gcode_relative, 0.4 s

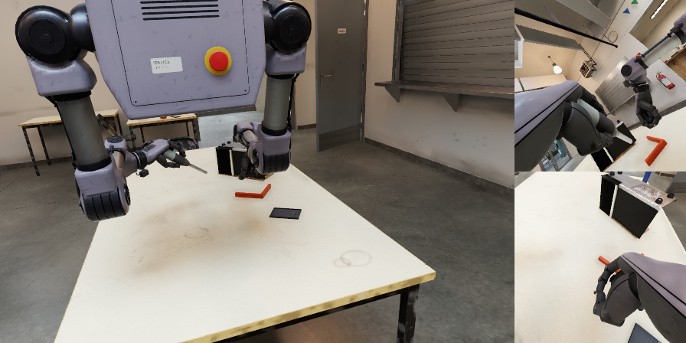R 526 -201 126, -21 47 -86, 89 -27 -37, 0, tips 16 41 107, 21 52 109, 5 44 66, -12 42 58, -28 39 53. L 500 23 263, 42 -69 -59, -25 54 -81, 25, tips 15 -21 124, 22 -62 125, 5 -60 125, -12 -43 56, -28 -40 51. Base. Camera -688 54 591, 91 -24 -33, -28 -96 -7

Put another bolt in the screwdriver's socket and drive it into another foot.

T1 G91 G1 X20.7 Y20.0 Z15.1 A3.7 B1.8 C14.2 S0.0
T2 G91 G1 X4.4 Y-44.9 Z-15.8 A-6.9 B-3.7 C-8.6 S10.4
